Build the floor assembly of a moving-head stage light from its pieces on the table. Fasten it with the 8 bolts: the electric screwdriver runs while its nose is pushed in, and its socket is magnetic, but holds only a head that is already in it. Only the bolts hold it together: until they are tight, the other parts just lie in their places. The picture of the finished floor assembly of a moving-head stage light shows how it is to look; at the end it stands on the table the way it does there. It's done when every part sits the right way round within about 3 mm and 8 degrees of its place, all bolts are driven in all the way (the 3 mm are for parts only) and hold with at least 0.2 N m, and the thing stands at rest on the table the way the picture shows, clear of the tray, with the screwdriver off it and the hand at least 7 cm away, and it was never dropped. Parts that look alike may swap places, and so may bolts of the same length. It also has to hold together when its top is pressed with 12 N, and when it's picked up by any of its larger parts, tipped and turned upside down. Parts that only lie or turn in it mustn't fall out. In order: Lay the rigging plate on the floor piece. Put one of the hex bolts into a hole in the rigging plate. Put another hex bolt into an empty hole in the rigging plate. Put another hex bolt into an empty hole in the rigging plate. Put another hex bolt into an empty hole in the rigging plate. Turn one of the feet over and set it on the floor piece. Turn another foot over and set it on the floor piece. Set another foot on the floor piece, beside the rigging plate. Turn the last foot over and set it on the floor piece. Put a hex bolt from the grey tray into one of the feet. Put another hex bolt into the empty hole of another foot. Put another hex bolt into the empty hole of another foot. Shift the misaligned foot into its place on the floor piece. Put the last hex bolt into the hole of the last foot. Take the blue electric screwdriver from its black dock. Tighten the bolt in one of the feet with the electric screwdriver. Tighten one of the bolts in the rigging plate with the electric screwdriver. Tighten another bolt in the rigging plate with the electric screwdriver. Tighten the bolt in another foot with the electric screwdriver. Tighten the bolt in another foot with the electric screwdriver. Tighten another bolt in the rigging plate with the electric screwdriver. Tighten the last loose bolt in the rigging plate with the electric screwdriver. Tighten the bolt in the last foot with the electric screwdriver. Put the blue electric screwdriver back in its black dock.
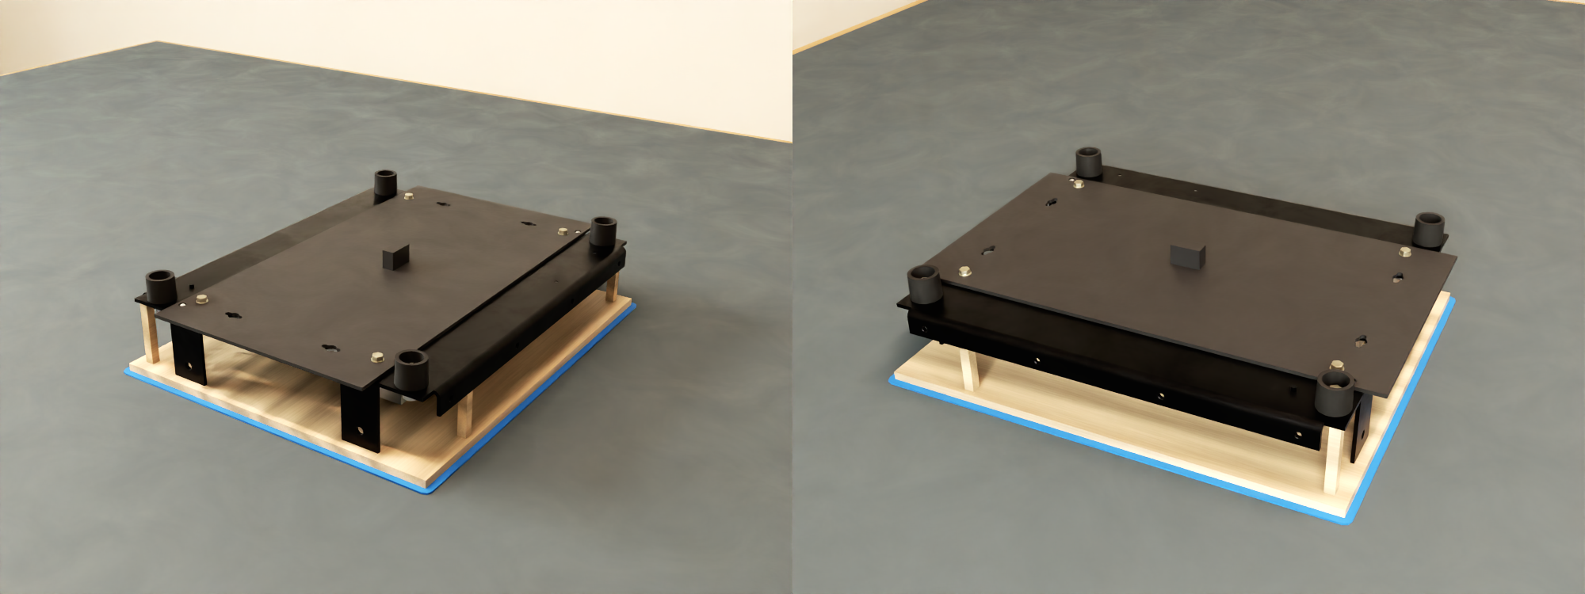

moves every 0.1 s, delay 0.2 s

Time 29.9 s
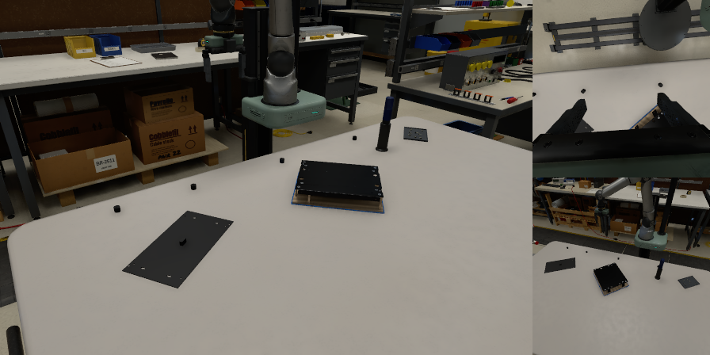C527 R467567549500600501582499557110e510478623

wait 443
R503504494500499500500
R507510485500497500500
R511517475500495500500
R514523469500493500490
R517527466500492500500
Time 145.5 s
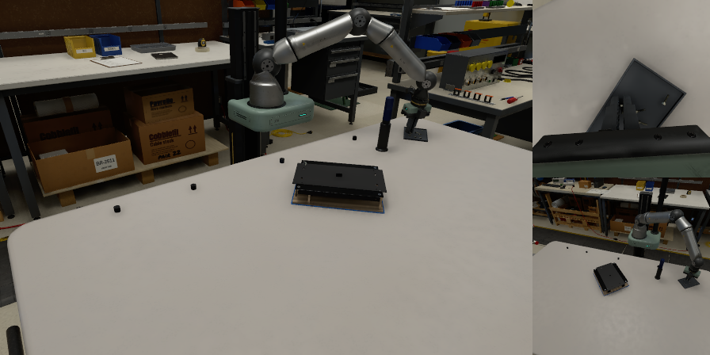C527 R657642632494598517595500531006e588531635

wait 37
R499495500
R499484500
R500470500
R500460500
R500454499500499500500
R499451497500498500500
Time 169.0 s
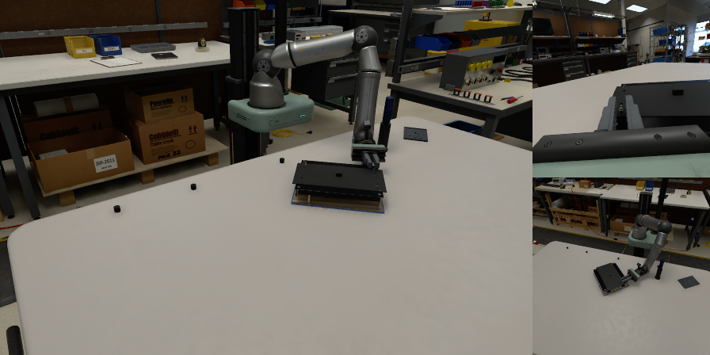C527 R584624513491497400400500509013e588543606

R502452502503500500500
R504452505505500500500
R507454509508500499500
R511459514512500499500
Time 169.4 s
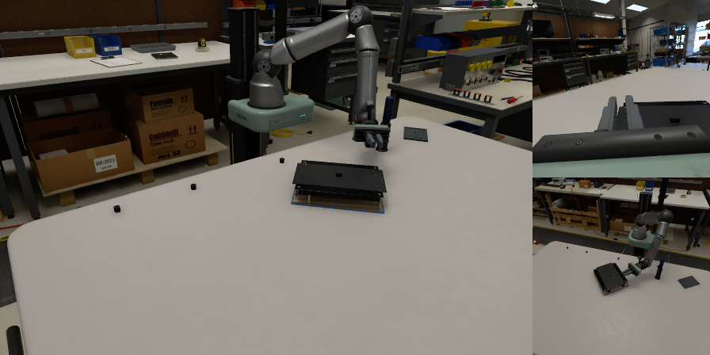C527 R585606513491499400400500509013e581525610

R516465519517500499500
R520471525522500499500
R524478531526500498500
R528484536528499498500
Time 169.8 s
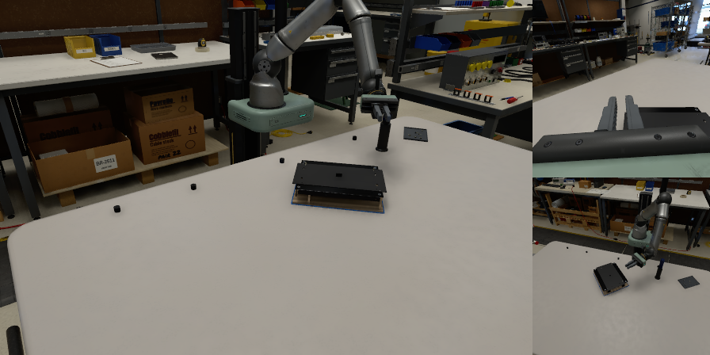C527 R591586521491522403400500509013e559497619

R530490540528499498500
R530495542527499498500
R530497542527499499500
R530498543526499499500
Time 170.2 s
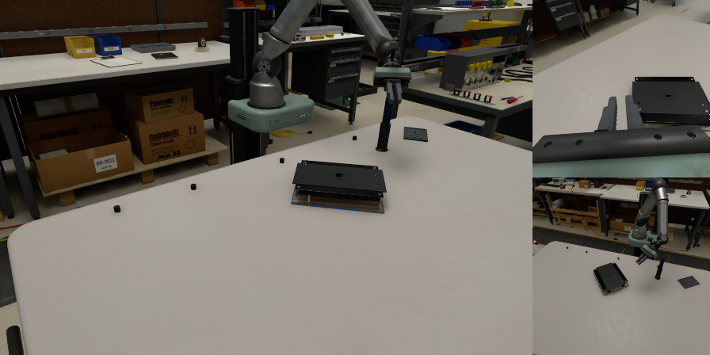C527 R602580535493555417400500508013e547489621

R531500543525499499500
R530503542523499500500
R530506541521500500500
R530506542520500500500
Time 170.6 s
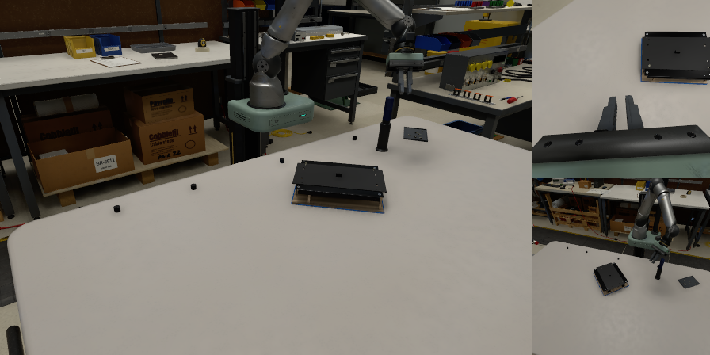C527 R616578554497583444400500506013e544488618

R529506542518500500500
R529506541516500500503
R530508541514499500500
R531510540513499500496
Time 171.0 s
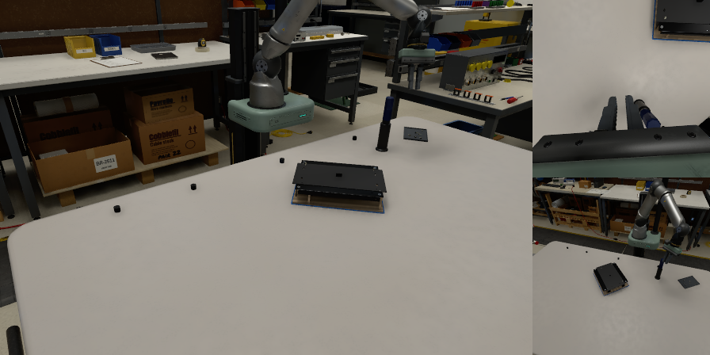C527 R631580575498596473400499505013e551493614

R531511541511500499500
R530513541509500499500
R528516539507499500500
R526521536506499500500e525520508
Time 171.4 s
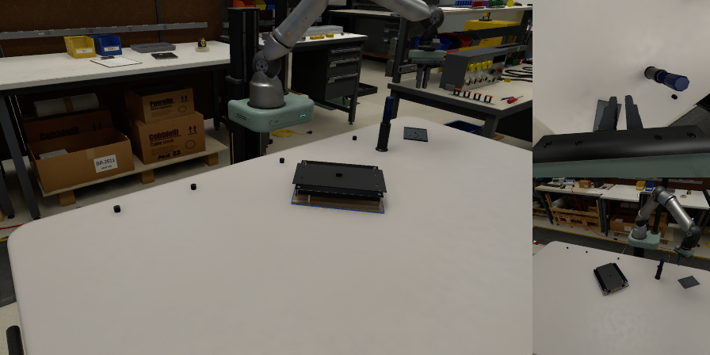C527 R645584593499600491400499504012e561500613

R525527534504499500500
R523533530503500500500
R519539523
R514542517
